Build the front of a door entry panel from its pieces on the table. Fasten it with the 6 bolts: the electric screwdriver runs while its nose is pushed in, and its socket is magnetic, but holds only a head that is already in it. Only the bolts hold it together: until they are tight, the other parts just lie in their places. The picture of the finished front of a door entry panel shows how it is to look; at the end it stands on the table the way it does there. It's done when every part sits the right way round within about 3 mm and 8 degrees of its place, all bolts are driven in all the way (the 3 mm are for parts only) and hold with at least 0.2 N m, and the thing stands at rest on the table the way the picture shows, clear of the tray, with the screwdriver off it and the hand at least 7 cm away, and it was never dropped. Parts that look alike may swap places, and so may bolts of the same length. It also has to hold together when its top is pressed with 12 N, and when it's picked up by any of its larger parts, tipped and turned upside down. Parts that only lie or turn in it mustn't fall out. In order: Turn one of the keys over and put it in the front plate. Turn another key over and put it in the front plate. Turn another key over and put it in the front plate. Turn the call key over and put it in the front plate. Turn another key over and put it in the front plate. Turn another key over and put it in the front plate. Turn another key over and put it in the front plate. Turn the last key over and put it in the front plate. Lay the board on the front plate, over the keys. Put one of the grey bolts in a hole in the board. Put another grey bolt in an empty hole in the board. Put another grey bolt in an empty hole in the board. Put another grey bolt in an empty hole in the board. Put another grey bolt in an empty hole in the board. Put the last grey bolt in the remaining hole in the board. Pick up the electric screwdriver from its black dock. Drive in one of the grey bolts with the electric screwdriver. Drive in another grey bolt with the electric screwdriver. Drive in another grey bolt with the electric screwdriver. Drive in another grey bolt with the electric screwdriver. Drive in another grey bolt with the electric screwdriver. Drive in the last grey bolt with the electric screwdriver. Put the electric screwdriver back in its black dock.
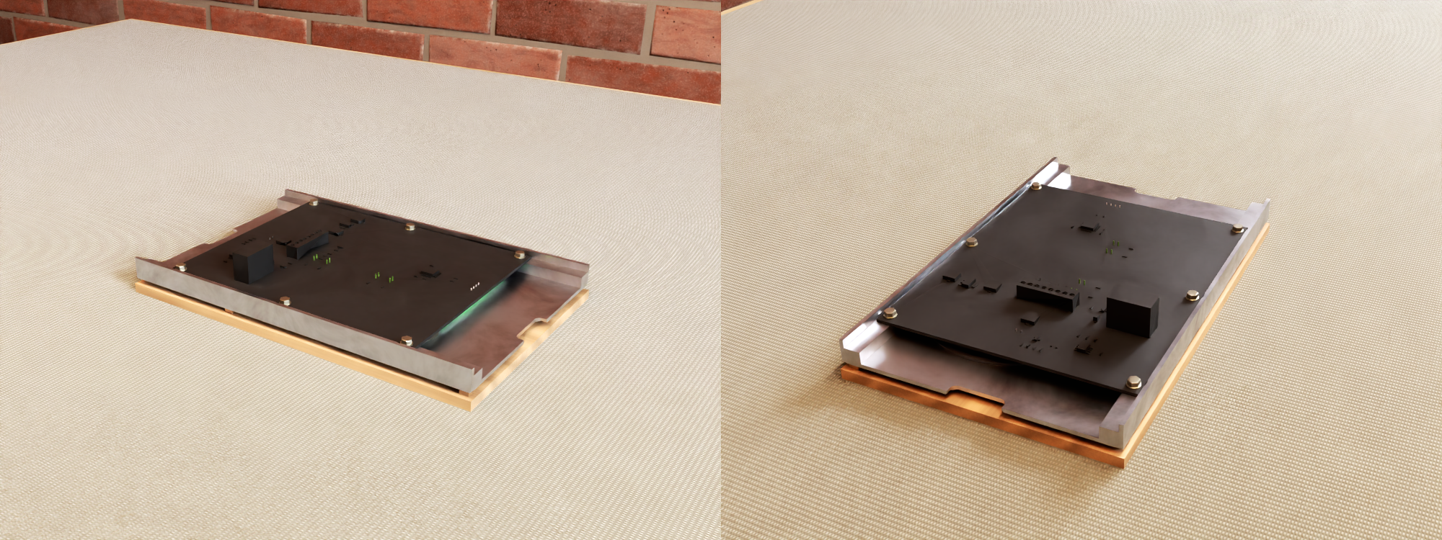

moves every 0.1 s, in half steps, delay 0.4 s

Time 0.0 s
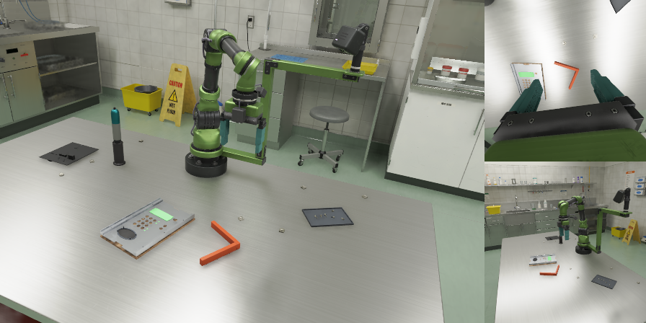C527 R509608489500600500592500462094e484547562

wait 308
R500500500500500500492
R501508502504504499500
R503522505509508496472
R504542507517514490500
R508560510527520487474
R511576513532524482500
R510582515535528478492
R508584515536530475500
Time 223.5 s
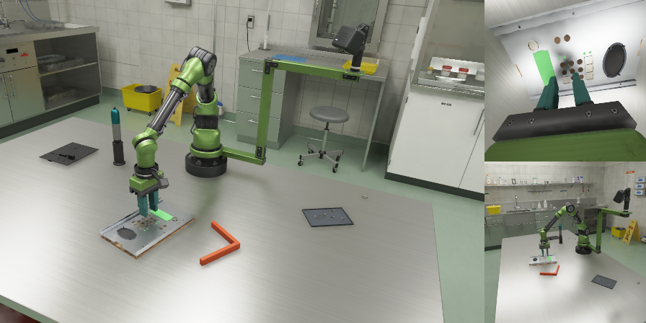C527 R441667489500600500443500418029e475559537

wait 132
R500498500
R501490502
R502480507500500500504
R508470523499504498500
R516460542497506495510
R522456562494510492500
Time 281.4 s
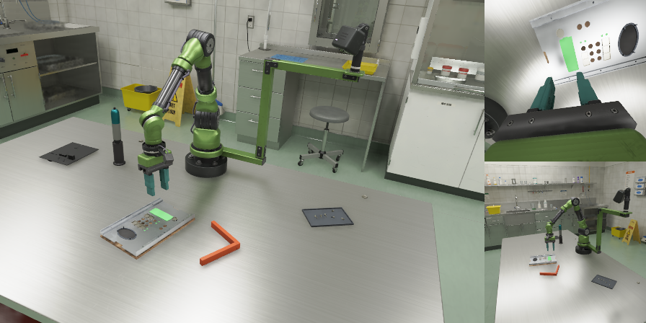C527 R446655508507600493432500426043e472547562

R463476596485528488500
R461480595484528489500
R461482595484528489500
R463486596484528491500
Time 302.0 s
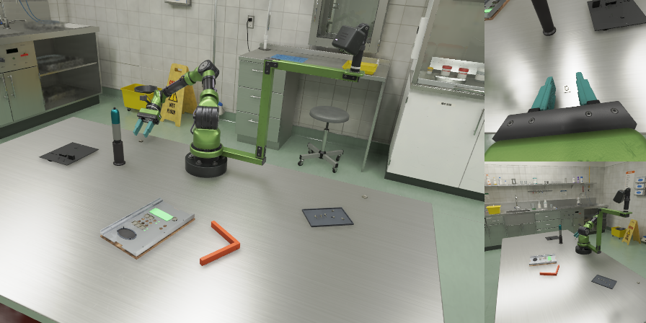C527 R397668638475556421405500530039e472595657

R500506500500500500496
hold
hold
hold
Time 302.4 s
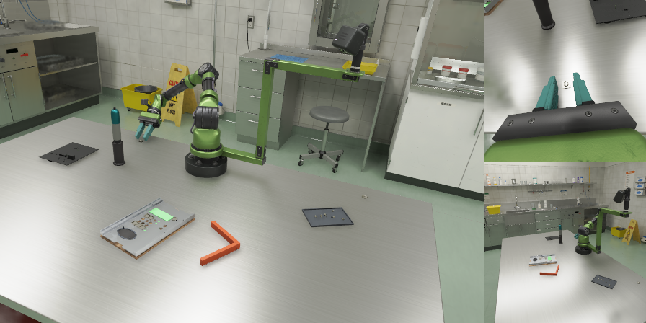C527 R398672639475556421405500530031e471598658

hold
hold
R500500500500500500497
R500500500500500500508
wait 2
R500500500500500500497
hold
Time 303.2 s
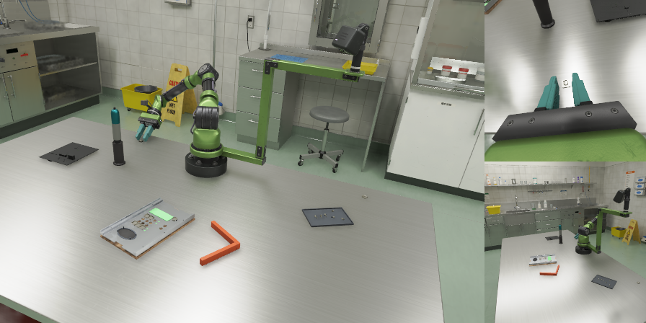C527 R398673639475555421405500530024e471598658

hold
R500500500500500500497
hold
R500500500500500500497
hold
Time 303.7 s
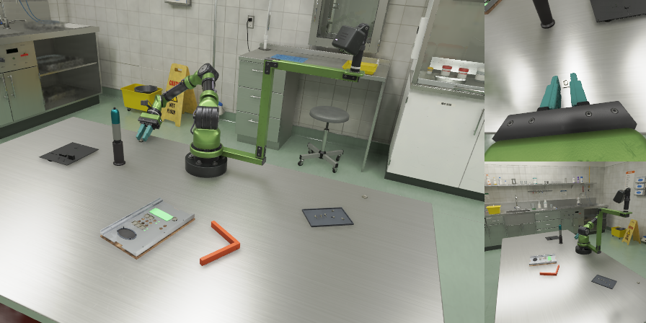C527 R398673639475555421405500530021e471598658

R500500500500500500497
hold
hold
R500500500500500500496
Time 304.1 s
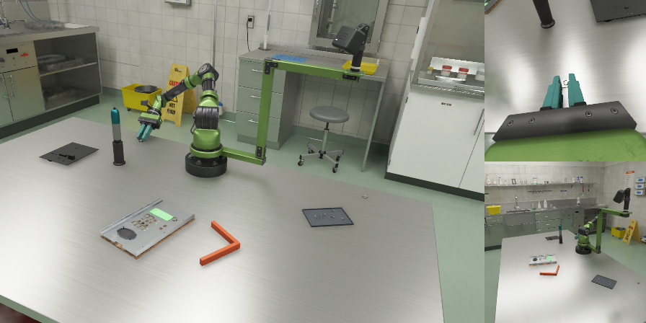C527 R398673639475555421405500530015e471598658

R500494500500500500508
R500484500
R500480500
R501480498
R501486498
R500494500
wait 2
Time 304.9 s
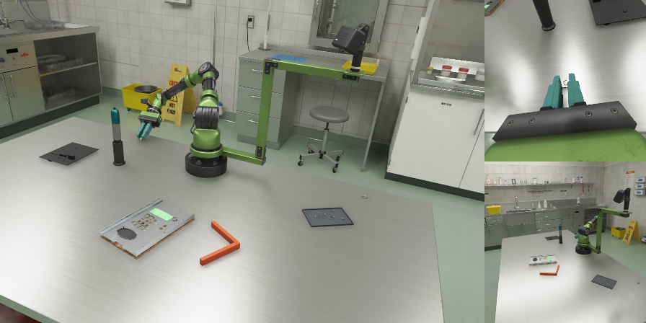C527 R398670639475556421405500530015e472595657

hold
hold
hold
hold
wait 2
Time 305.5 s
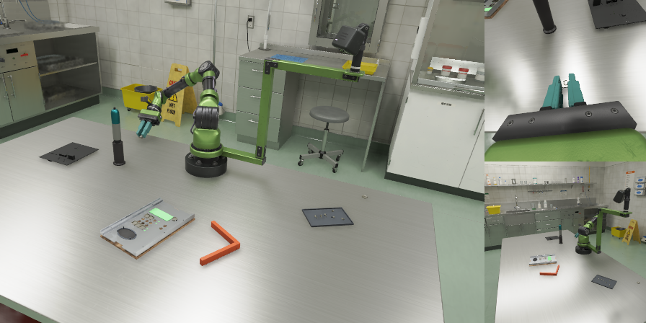C527 R398668638475555421405500530015e472595657

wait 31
R505492497502498499500
R511480491
R525466478506494500500
R542458462511488499500
R558456447514484495500
R564458439516482496500
R564462433518480497500
R557462427520478495500
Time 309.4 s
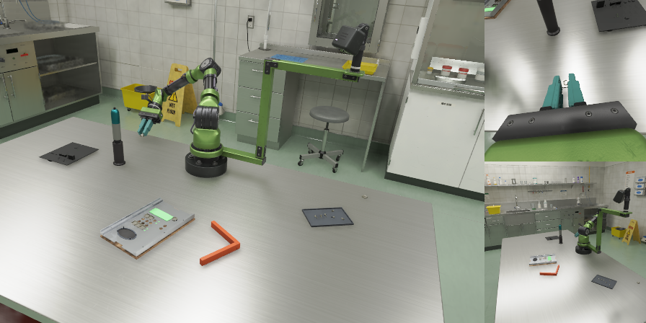C527 R402663635478559422404500527015e476586653

R543464418524476496500
R531468411525474499500
R526472405525472501500
R523474402525474501500
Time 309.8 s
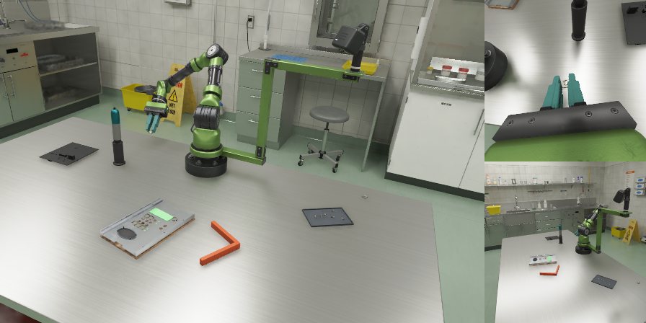C527 R416654621490569429401500514015e483568640

R519480410522476502500
R516486417518480501500
R516490419516480502500e514482448
R517494414520478503500e528498489
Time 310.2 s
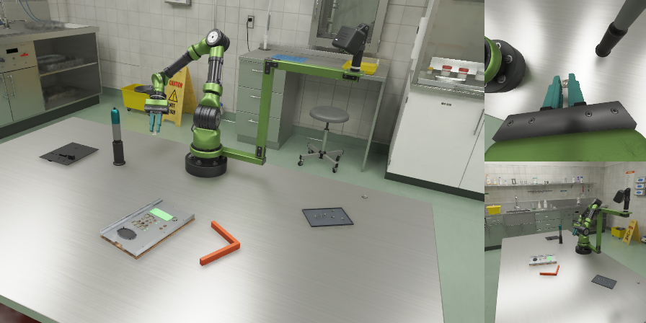C527 R423647601503582443400500494015e482552619

R520492406521478506500
R523494402521478508500
R524498403520476510500
R527500402520476510500
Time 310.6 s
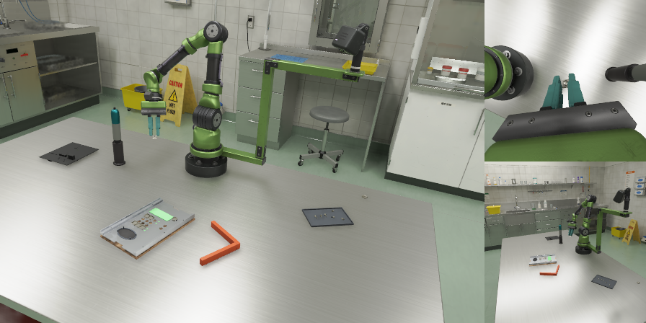C527 R427645583510590458403501478015e484547606

R527504402520476510500
R524508403522474512500
R519510401521472514500
R512514402521472516500
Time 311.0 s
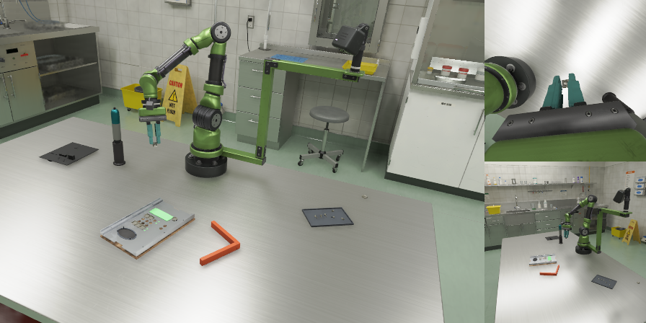C527 R432645562511597477408501461015e484546602

R506518402520472518500
R496522401518472517500
R483524402516474517500
R472526405514476518500
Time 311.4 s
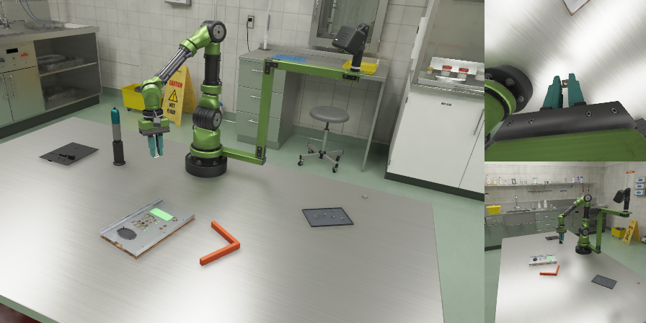C527 R437647541504600496418501443015e476544587

R463528409514476518500
R455532413512476518500
R450534418510478517500
R444538423510480517500
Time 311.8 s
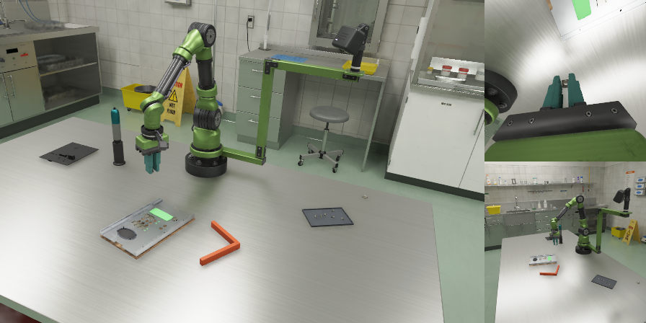C527 R435652520491599510430501428015e470547564

R441540428508482517500
R445540435506484516500
R453540446505486514500
R467538462504490509500
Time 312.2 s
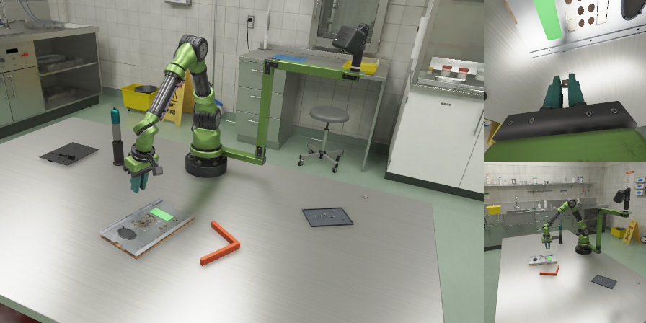C527 R426660503477596517443501418015e466556543

R481532478499494502500
R493520488493496494500
R502510494492500485500
R505504495489500478500
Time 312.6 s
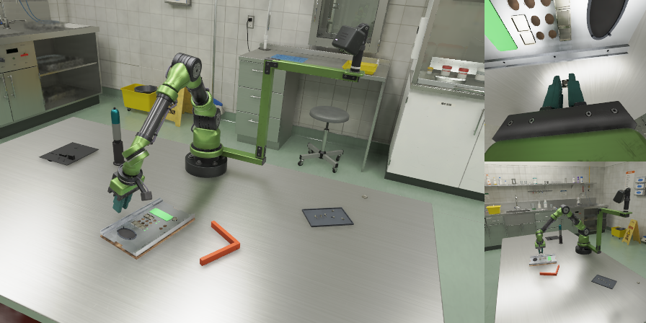C527 R416670490466592519452501412015e464567530

R508502494486500475500
R508502494486500475500
R508502494488498476500
R510504494488498476500
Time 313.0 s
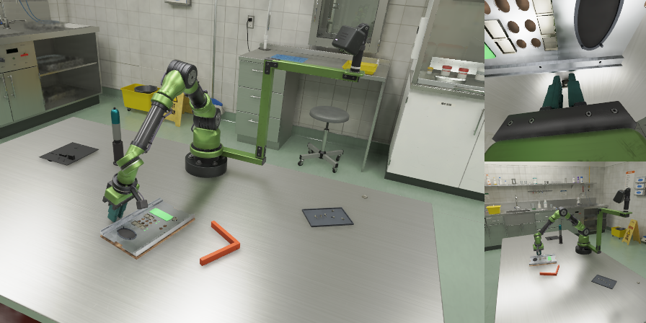C527 R415674488472595515453501412015e459568531

R508504494486500475500
R505504495486500475500
R503504497487500478500
R501504498492500485500
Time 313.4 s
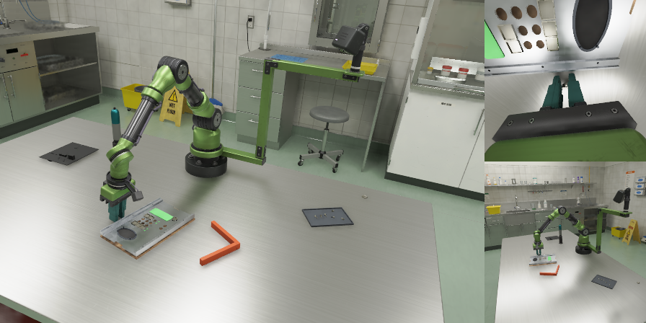C527 R417674487490599506454501411015e451566536

R501504498494500490500
hold
R500504500499500498515
R498504499500500500508
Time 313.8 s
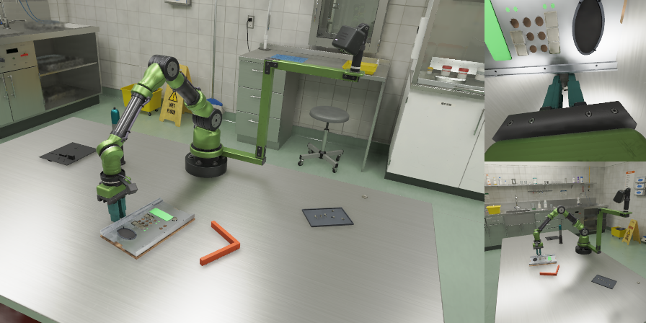C527 R418674486507600497454500411015e444567540

hold
hold
hold
R500500500500500500497
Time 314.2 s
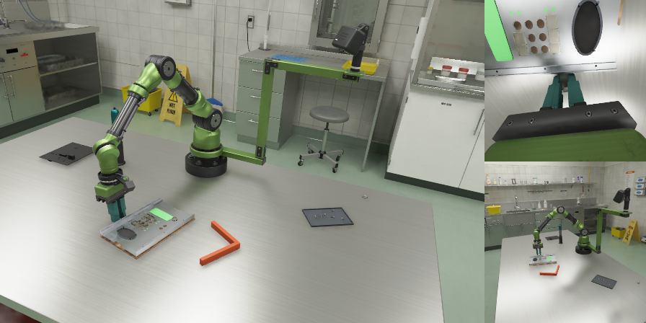C527 R419674486510599495454500411015e443567540

hold
hold
R498500499500500500497
hold
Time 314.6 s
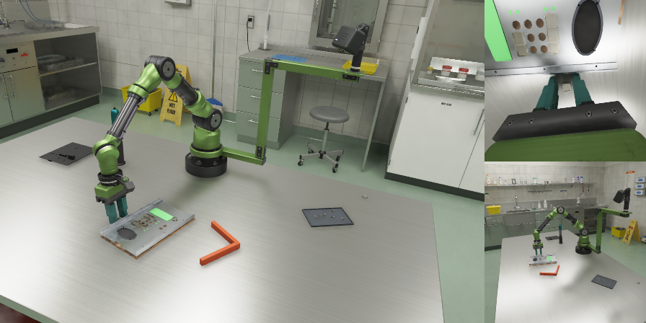C527 R418675486510599495454500411030e443567540

R499498502501500502500
R499496502502500507500
R497492503506498514500
R490490506514500525500
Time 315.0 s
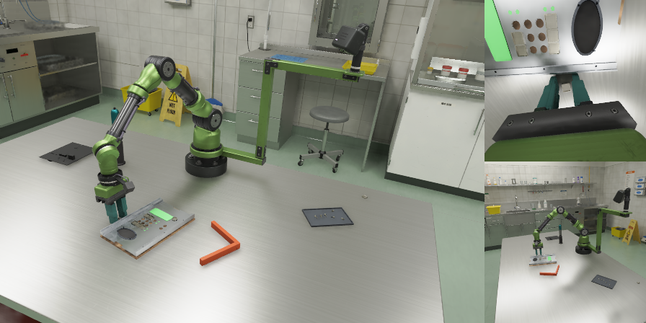C527 R418675486510599495454500411028e443567540

R486488506521500537505
R483486508523500544500
R483488510523500546500
R485492508517500536500
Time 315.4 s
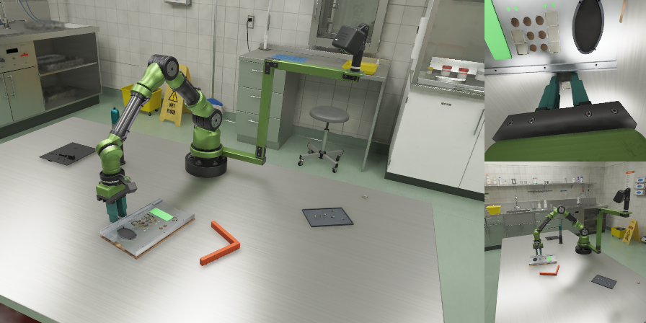C527 R417673487499600501454501411025e448566538

R489494503512500524500
hold
hold
hold
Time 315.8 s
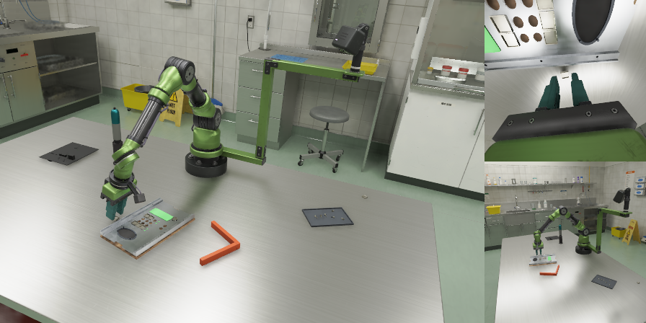C527 R414671488469594516454500411030e462567531

hold
hold
hold
hold
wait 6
